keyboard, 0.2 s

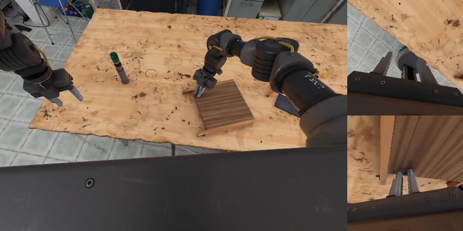R 130 678 463, -27 93 -26, 69 -1 -73, 13. L -373 457 284, 0 100 0, 95 0 33, 60. Base. Camera 726, 0 90 44, 100 0 0

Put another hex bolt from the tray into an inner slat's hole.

R> r1 x1
